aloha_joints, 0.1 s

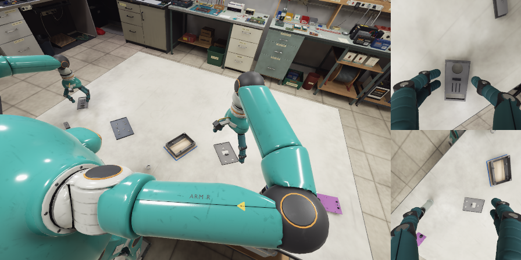R joints 66 101 -45 110 106 -93 -20, 376 -423 1052, 0 0 -100, 64 76 0, 126, tips 0 -75 146, 12 74 147, -12 74 147. L joints 61 73 -64 70 90 -73 -38, 494 484 815, 0 -1 -100, -67 74 0, 57, tips 0 38 145, 12 -36 147, -12 -36 147. Torso joints 476. Base. Camera -31 -422 1530, 64 20 -74, 38 -92 8
[1.061, 1.274, -1.121, 1.230, 1.574, -1.267, -0.656, 0.45, 0.000, 0.038, 0.145, 0.012, -0.036, 0.147, -0.012, -0.036, 0.147, 1.147, 1.767, -0.787, 1.922, 1.843, -1.632, -0.351, 1.00, 0.000, -0.075, 0.146, 0.012, 0.074, 0.147, -0.012, 0.074, 0.147, 0.476, 0.000, 0.000, 0.000]

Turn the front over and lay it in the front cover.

[1.056, 1.272, -1.121, 1.227, 1.573, -1.261, -0.658, 0.46, 0.000, 0.038, 0.146, 0.012, -0.037, 0.147, -0.012, -0.037, 0.147, 1.147, 1.767, -0.787, 1.922, 1.843, -1.632, -0.351, 1.00, 0.000, -0.075, 0.146, 0.012, 0.074, 0.147, -0.012, 0.074, 0.147, 0.476, 0.000, 0.000, 0.000]
